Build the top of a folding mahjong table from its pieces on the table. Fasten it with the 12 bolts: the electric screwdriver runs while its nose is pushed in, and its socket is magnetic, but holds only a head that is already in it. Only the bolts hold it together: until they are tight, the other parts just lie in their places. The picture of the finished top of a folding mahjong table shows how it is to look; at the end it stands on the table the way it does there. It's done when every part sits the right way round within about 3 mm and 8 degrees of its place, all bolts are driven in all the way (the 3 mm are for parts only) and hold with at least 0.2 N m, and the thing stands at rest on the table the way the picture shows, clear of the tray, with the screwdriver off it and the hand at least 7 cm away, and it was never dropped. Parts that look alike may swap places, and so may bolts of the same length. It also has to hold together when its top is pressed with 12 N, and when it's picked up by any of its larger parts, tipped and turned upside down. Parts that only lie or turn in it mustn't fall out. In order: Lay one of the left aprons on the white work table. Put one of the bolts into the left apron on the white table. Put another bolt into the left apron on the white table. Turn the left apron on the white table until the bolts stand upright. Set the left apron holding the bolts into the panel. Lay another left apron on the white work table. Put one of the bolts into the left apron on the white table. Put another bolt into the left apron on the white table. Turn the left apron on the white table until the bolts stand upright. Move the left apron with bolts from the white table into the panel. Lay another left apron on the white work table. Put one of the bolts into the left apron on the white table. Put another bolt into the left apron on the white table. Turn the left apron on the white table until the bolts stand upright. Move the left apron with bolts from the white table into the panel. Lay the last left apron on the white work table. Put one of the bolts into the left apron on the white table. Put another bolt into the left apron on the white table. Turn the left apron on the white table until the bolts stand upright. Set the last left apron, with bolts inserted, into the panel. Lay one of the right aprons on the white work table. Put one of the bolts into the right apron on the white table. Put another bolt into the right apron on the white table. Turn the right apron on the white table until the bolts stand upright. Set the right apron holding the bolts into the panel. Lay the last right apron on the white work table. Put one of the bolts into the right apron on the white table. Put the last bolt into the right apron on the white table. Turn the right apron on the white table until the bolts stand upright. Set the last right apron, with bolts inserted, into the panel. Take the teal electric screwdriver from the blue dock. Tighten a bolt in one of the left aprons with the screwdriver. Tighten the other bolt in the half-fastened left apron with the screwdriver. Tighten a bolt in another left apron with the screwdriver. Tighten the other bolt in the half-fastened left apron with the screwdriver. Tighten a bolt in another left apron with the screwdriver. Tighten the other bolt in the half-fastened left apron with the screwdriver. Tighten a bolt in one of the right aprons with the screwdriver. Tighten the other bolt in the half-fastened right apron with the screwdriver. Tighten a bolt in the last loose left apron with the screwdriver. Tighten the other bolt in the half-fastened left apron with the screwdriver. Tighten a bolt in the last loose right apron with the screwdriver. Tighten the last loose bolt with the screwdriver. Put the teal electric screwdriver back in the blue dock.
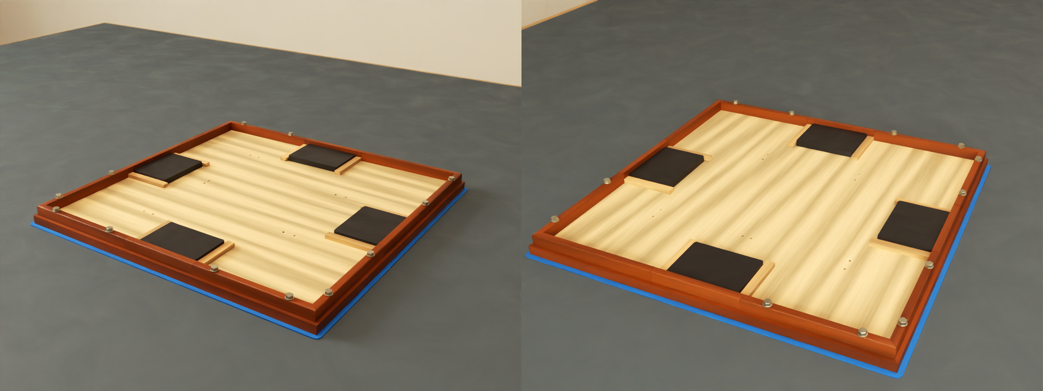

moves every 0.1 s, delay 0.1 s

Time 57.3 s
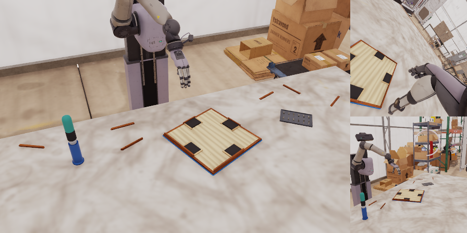C537 R512652522501600501536501407081t513490603i518589604m503589605r489590602e454578592

B486519500
B495507501
B500500505
B501498511
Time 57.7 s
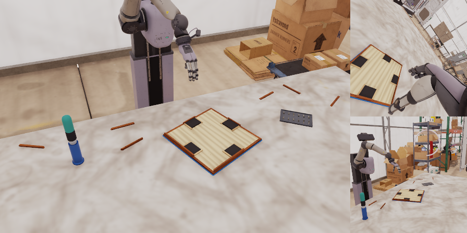C537 R518651532501600501536501407081t513490603i518589604m503589605r489590602e460578602

B500499518
B500500526
B500501533
B500501539
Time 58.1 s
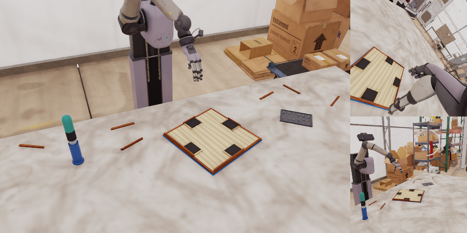C537 R526652534501600502542501409081t513490603i518589604m503589605r489590602e465578601

B500500545
B500500551
B500500556
B500500562
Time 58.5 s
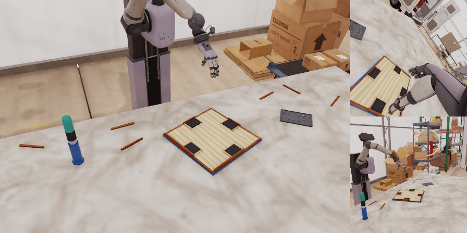C537 R544652543501600502554501416081t513490603i518589604m503589605r489590602e475578601

B500500567
B500500571
B500500575
B500500579
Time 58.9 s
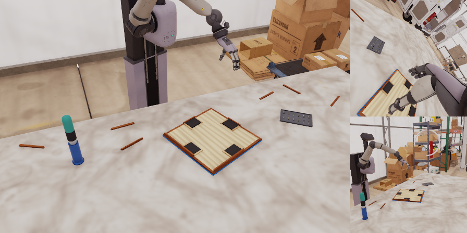C537 R567652559500600502570501428081t513490603i518589604m503589605r489590602e488578602

B500500581
B500500583
B500500585
B500500587
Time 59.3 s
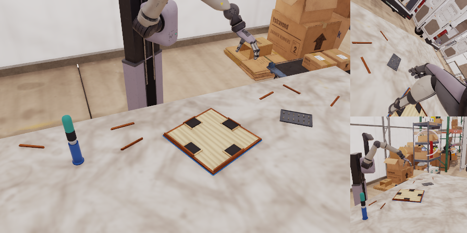C537 R590652585500600502585501447081t513490603i518589604m503589605r489590602e503578608

B500500588
B500500588
B500500587
B500500586
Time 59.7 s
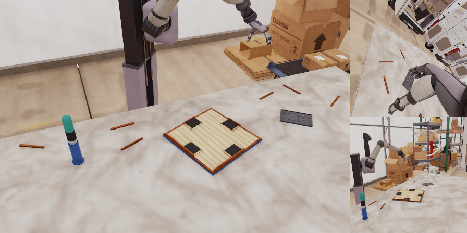C537 R607652618499600502596501471081t513490603i518589604m503589605r489590602e517578618

B500500584
B500500582
B500500579
B500500576
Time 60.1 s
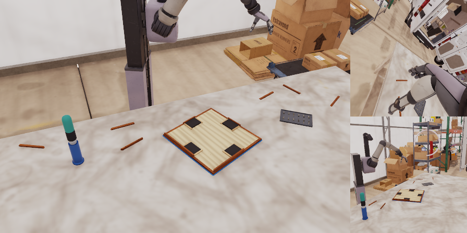C537 R614652648499600501600501492081t513490603i518589604m503589605r489590602e525578627

B500500572
B500500568
B500500564
B500500559
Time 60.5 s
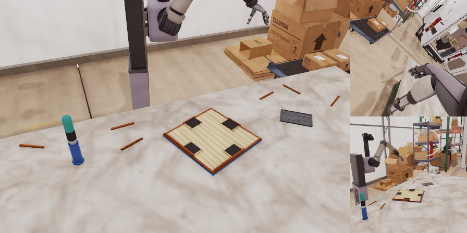C537 R614652682499600501599501516081t513490603i518589604m503589605r489590602e533578642

B500500553
B500500546
B500500540
B500500534
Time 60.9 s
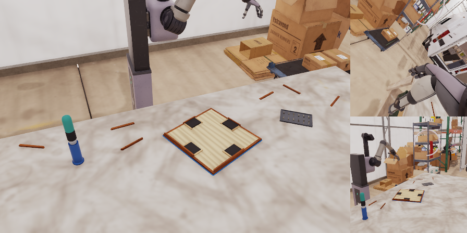C537 R611652701498600501596501529081t513490603i518589604m503589605r489590602e535578649

B500500528
B500500521
B500500514
B500500507
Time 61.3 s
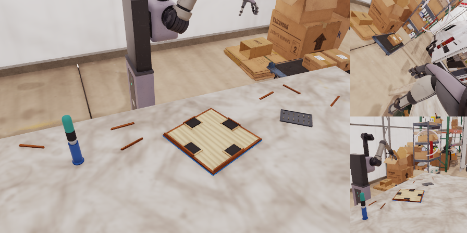C537 R607652714498600501593501537081t513490603i518589604m503589605r489590602e537578656

B504498502
B514493500
B526486499
B538480500
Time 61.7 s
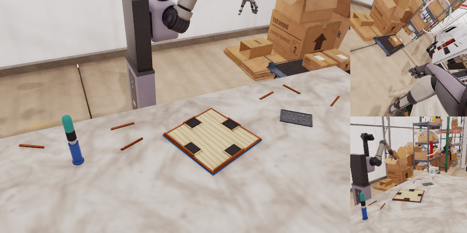C537 R609651715499600501592501538081t513490603i518589604m503589605r489590602e543578655

B547475500
B553472500
B555470500
B554471500
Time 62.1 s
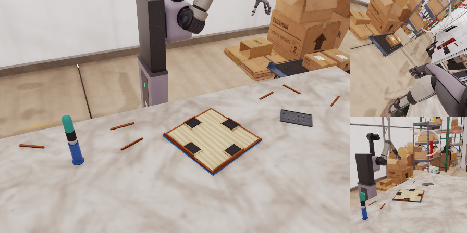C537 R633652712498600501593501538081t513490603i518589604m503589605r489590602e567578653

B550474500
B543478500
B533483500
B521489500
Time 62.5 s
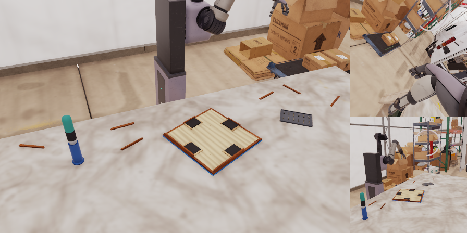C537 R656652710498600501593502538081t513490603i518589604m503589605r489590602e587578651

hold
hold
hold
hold
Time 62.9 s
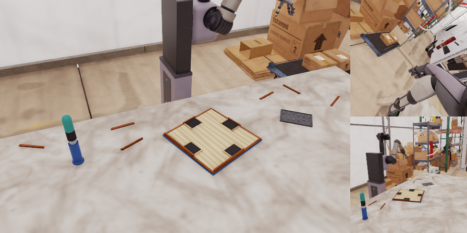C537 R660652710498600501593501538081t513490603i518589604m503589605r489590602e590578651

hold
hold
hold
hold
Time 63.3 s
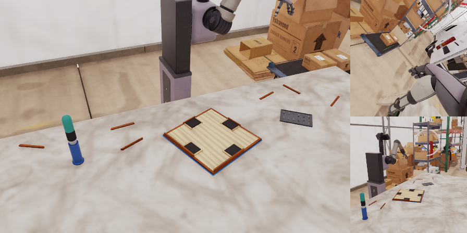C537 R660652710498600501593501538081t513490603i518589604m503589605r489590602e590578651

hold
hold
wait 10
Ri499500500m500492500r500497501
Ri497500500m500471494r500480499
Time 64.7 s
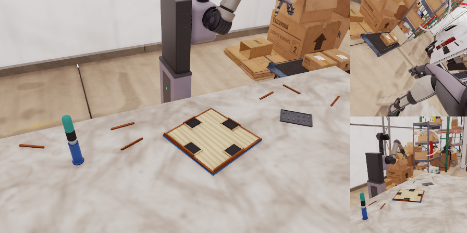C537 R660652710498600501593501538081t513490603i518589604m503589605r489590602e590578651

Ri496500500m501454476r501451484
Ri496500500m502459464r502450462
Rm502478468r502468458
hold
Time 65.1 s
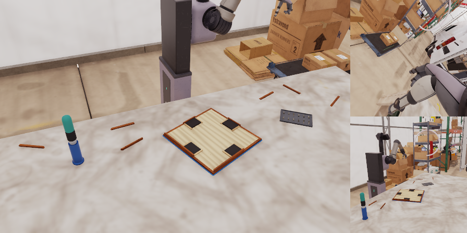C537 R660652710498600501593501538062t513490603i513589604m505538572r491534569e590578651

Rm500498494
Rm500499495r500500495
Rr500501496
hold
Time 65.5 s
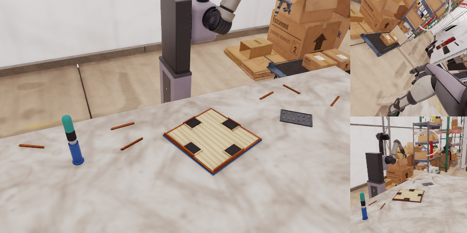C537 R660652710498600501593501538061t513489603i513589604m505537564r491533557e590578651

Rt500502501i500495502
R498502495500497500500t500508501i500488497
R497505488500493500500t500512496i500485491
R494511474500486500500t500512494i500488487
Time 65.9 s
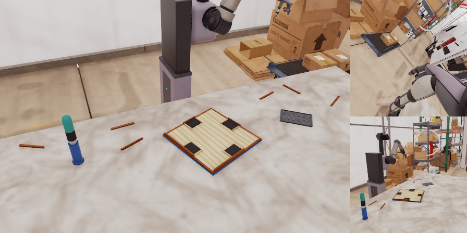C537 R659653709498600501591501541048t512495604i513575602m505536562r491534555e590578649

R492517460500479500500i500491490
R489523449500474500500i501490495
R487526444500471500500i501490498
R486527443500469500500t499495490i502490500
